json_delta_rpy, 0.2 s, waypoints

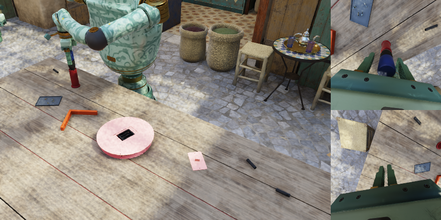R 482 -440 253, 0 0 -100, -62 79 0, 9. L 307 -138 161, 1 -1 -100, -71 -71 0, 62. Base. Camera 1136 1015 836, -67 -45 -60, -57 82 1

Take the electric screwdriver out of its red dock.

{"right": {"position": {"x": -0.1, "y": -0.1, "z": 0.1}}, "left": {"position": {"x": -1.1, "y": -0.2, "z": -11.8}, "rotation": {"roll": 0.4, "pitch": -0.3, "yaw": 0.1}}}
